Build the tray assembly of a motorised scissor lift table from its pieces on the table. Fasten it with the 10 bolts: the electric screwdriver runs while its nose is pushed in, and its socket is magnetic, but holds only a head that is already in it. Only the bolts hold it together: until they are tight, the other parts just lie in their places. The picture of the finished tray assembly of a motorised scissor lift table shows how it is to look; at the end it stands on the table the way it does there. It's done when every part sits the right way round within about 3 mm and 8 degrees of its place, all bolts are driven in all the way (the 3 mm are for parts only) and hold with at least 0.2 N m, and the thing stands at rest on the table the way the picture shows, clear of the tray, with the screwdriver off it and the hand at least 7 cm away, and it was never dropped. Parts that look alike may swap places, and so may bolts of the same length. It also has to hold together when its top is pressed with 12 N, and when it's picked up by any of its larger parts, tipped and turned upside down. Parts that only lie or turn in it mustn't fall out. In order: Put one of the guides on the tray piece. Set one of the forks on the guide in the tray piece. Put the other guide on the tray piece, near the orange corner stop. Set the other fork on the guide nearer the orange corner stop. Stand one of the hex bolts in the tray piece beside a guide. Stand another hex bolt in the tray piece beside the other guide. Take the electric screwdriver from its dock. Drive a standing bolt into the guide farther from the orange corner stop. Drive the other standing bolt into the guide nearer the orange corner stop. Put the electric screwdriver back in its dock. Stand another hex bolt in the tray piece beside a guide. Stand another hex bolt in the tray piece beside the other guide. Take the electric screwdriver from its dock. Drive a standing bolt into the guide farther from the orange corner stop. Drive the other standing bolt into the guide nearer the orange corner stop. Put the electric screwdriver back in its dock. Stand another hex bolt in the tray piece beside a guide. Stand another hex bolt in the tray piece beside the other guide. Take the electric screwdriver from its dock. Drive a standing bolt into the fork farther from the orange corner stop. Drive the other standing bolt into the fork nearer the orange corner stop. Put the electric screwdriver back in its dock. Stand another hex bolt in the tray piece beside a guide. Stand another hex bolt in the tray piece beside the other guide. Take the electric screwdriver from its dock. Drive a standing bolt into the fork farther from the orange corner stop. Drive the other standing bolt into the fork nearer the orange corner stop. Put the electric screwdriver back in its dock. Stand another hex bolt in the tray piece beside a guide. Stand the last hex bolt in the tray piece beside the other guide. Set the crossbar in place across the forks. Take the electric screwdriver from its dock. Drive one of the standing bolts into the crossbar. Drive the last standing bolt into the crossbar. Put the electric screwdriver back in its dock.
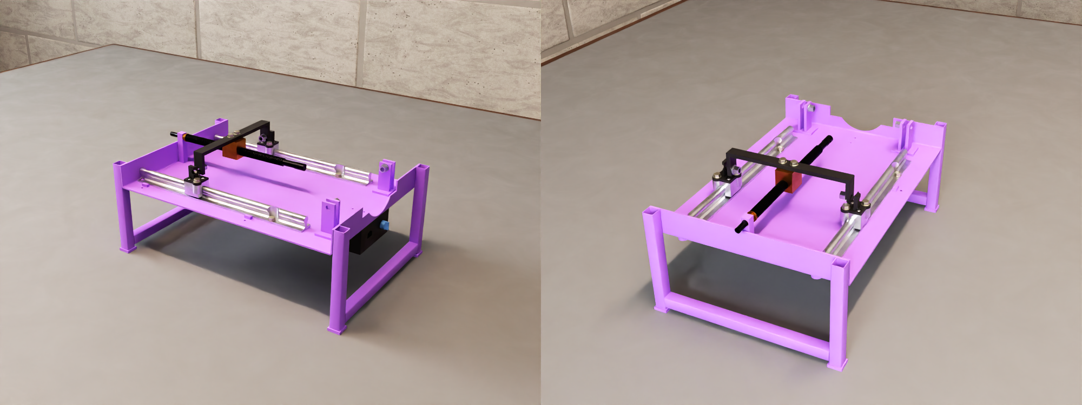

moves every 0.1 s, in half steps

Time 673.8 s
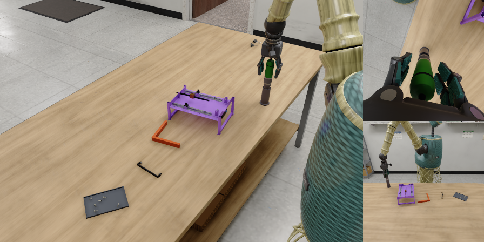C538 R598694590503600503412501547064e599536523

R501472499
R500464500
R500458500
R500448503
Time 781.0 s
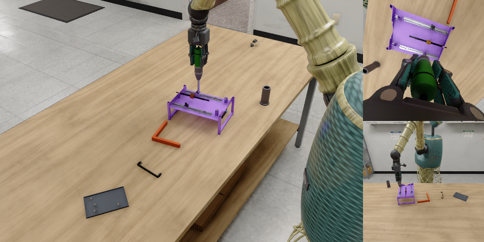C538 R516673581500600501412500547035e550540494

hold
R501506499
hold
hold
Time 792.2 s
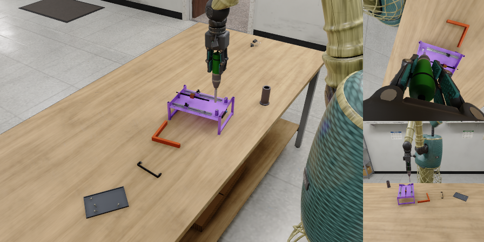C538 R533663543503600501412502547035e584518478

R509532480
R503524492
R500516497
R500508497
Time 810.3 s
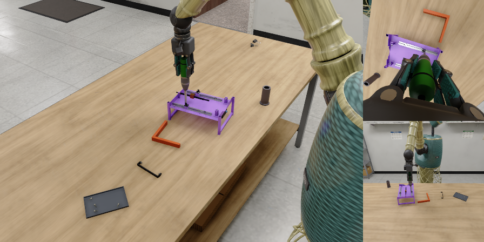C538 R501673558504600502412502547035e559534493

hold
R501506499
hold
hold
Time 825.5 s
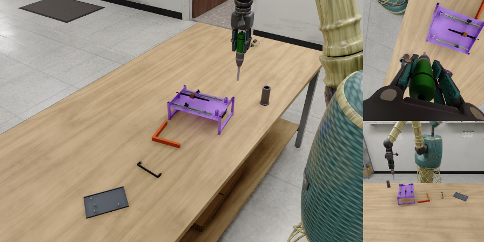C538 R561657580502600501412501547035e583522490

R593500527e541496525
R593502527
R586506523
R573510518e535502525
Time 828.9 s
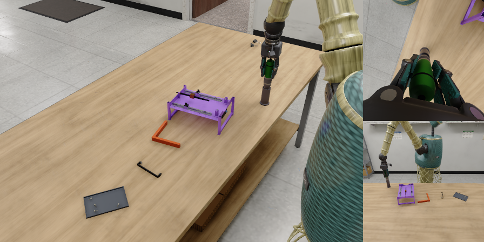C538 R598695590503600501412502547035e598536525

hold
hold
hold
R501496499501500501500
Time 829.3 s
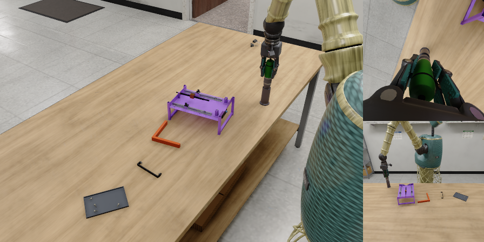C538 R598695590504600501412503547035e598536525

hold
hold
R499496499
R499498499503500500529
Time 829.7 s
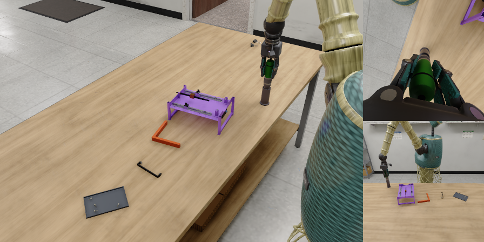C538 R598695590504600501412503547035e598536525

hold
hold
hold
hold
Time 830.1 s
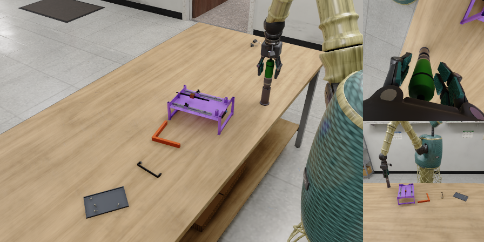C538 R598695590503600502412502547064e598536525

hold
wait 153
R501492499
R501484499
R500476497
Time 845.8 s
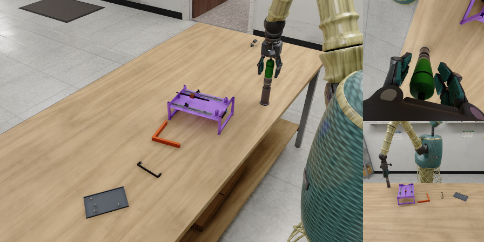C538 R598694590503600502412502547064e599535523

R500468497
R499460499
R500452500
R500446500
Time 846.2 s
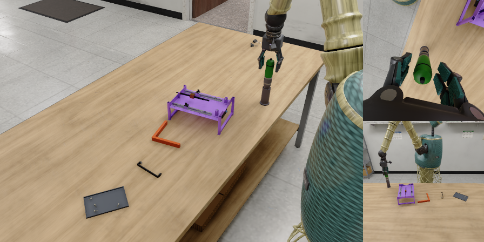C538 R598685590503600502412502547064e600531517

R500444497e499476459
R499442496
R496442496
R493446496500502500500
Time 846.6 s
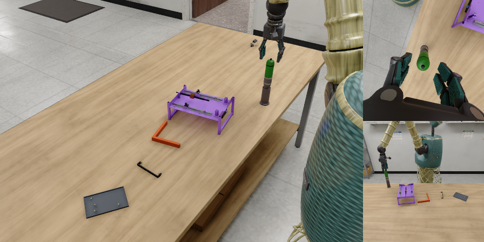C538 R598672589503600502412502547064e601525508

R485454493500506500503
R471462490500512500500e468488464
R459472486501516499493
R448482481503522500500e438498465
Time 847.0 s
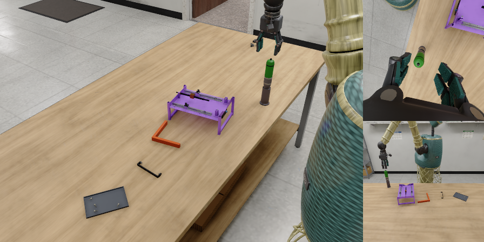C538 R592664587504600503416501554064e594523500

R437492475503526500494e420506460
R426502472503530500500
R414510469504534501497
R412514466504538501500e408520456
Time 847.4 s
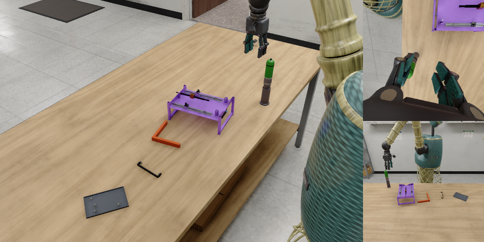C538 R575664582504600505431499572056e576525491

R412518463504538501497
R407520461507538502500
R413520459506536503497e418530446
R415520454506536503500
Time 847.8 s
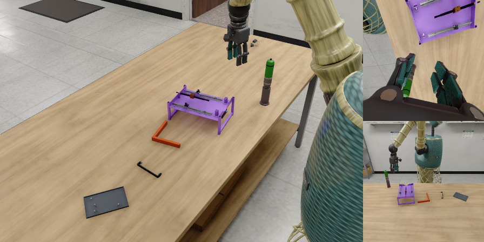C538 R555669574505600508455496589051e555531479

R416518450506538503500
R420514443506538503500
R425514439504538504495e437534420
R428516434504536504500
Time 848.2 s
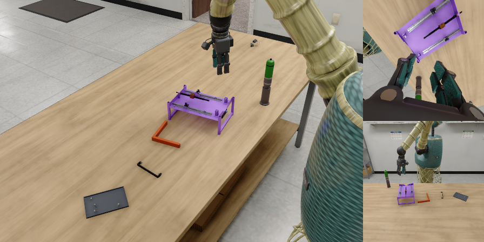C538 R537672562506599510483491598045e539539463

R426520429506536503500
R428520431506538503500e448546408
R429520432506538506495
R431518434506536506500e480524433
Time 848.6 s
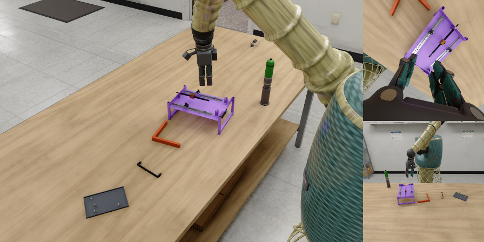C538 R520677546507599513512486598040e527549442

R449514449504528504500e510492473
R478506477e534464520
R496500496499502501500e546452550
R503498503e547452558
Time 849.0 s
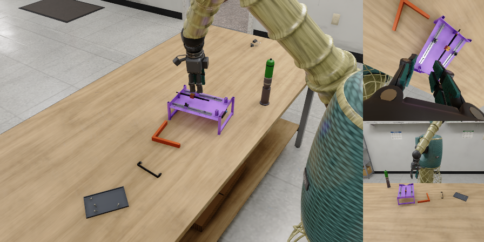C538 R513679540507599514525484596040e532544443

Re546458556
Re544464552
Re543468550
Re540472550
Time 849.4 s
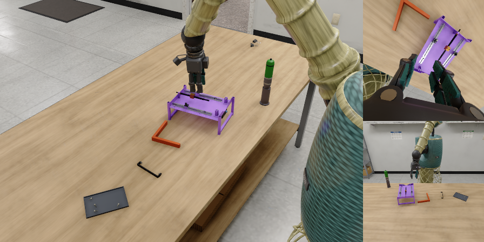C538 R513679540507599514525484596040e541536454

R492502489500506500503e528482532
R467512460503520503500e495504483
R446518432507532504491e466522439
R438522418507536504500
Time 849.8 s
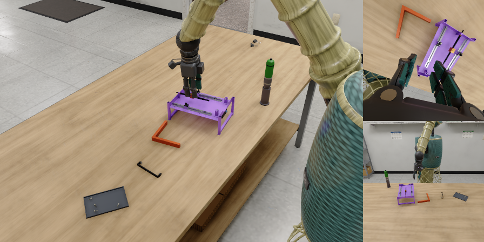C538 R509681534507599515535484592043e541536451

R444522415506536506492
R451526420506536506500e470534420
R459524431504532504500e488518456
R475512460503518503500e510492510
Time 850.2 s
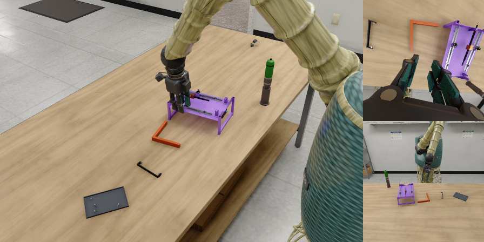C538 R495687515509598518561480577032e534543435

R493502490500506503500e525474549
R503498503e527470563
Re526474561
Re524478560
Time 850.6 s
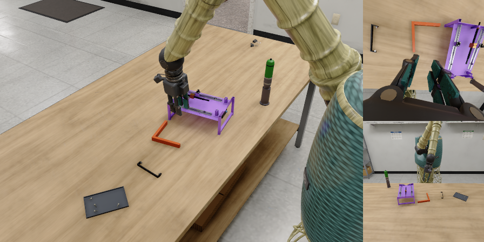C538 R495687514508598518564481575032e539538446

Re524482557
Re523484556
R496502490500504500503e513492537
R482514456503518503500e492506486
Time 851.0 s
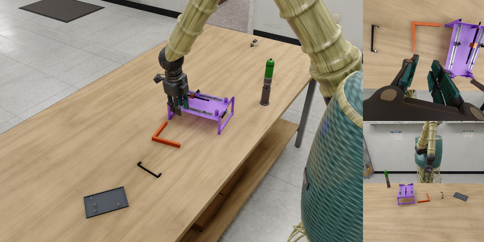C538 R494688513509598518565481574034e544534456

R472524427507532504494e470520437
R468530412508538506500
R473528423506532506500
R488516459501518504500e492510483
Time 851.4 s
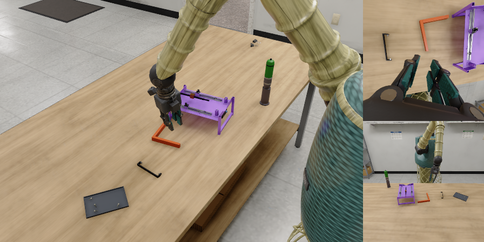C538 R488694496510597521581480555028e536540440

Re511490540
Re514486558
Re513488560
R499500499e513490557
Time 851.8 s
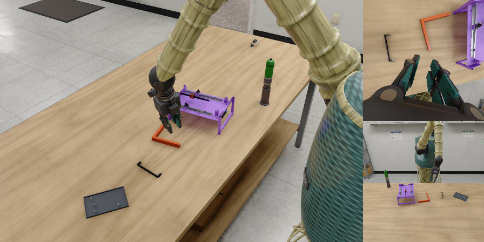C538 R487694495509598520583481553028e539538449

R500500497500500500497e512494553
R491510473501512501500e494504506
R474522433504526504500
R458530413508534506500e459536406
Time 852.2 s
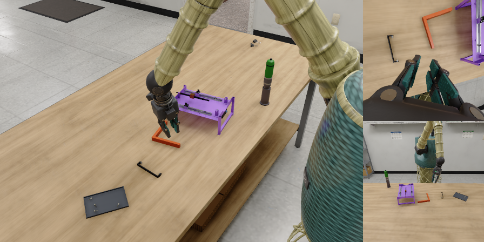C538 R486696491509598520586482547025e537539449

R449534416510536507495
R446536427507538507500
R443536430505538509500e463546441
R438536429505536509497e464542471
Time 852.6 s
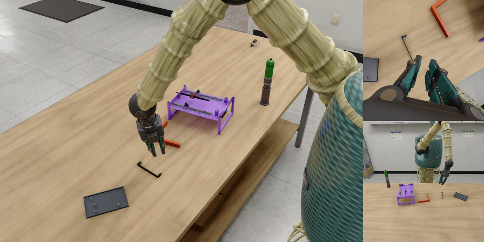C538 R472705471511596524598485516020e528550430

R435536435507534510495e463542488
R435536435507536510500e463544494
R438536435507536510497e463544496
R439536439507534510500e463546502
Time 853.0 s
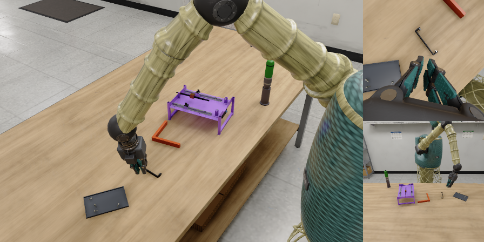C538 R458713457512596526599491488012e520559428

R439538442505532509500e462550509
R447540451504528507500e462550515
R457542461504522507500e464546515
R467540468504516507500e469544516
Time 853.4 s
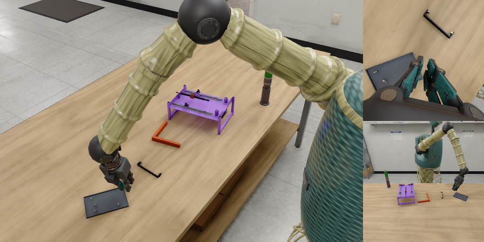C538 R446721446513595528594497467012e511571430

R474536475503512506503e474538516
R482528484501508504500
R493520493500504503494
R499514496e493512504
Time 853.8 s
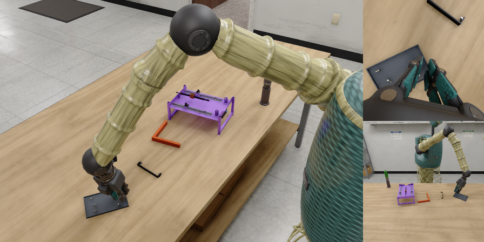C538 R442728442512595529592500460015e507577431

R499510501500500500500
hold
R500502500
hold
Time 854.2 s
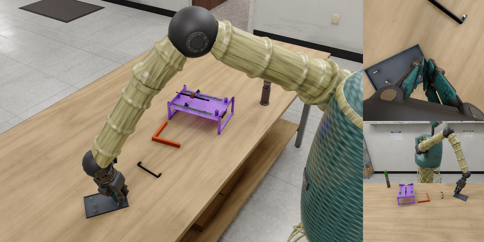C538 R441730442512595529592500460010e506579432

hold
hold
hold
hold
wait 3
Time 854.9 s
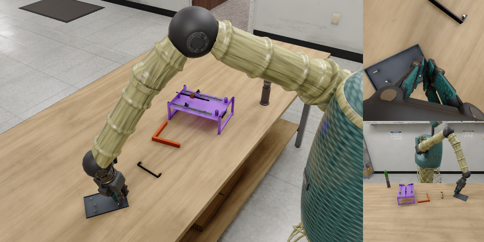C538 R442730442512595529592500460010e506579432

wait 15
R499504499
R499508499
R499510499
R497510500
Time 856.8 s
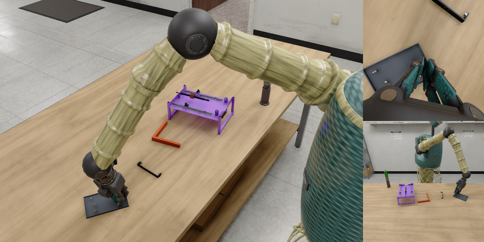C538 R441731442512595529592500460010e506580432

R499510501
R500508500
R500500500
hold
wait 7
